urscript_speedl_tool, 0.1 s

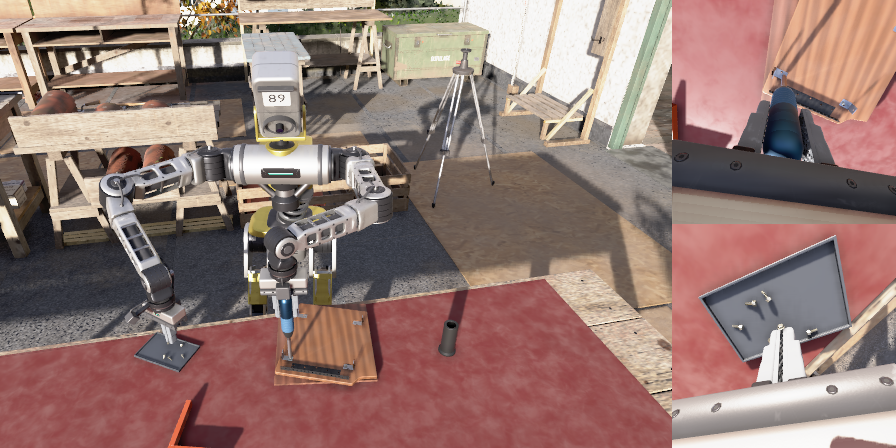R -451 969 944, 0 100 0, -87 0 50, 2. L -120 818 887, 1 100 1, 100 -1 2, 32. Base. Camera 1005, 0 53 85, 100 0 0

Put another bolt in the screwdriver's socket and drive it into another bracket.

speedl(in_tool([-0.017, -0.036, -0.084, 0.25, -0.07, -0.35]), a=5) # right
rq_move(254) # right
speedl(in_tool([0.027, 0.007, 0.008, 0.00, 0.00, 0.00]), a=5) # left
rq_move(203) # left
set_base([0.000, 0.000, 0.00])
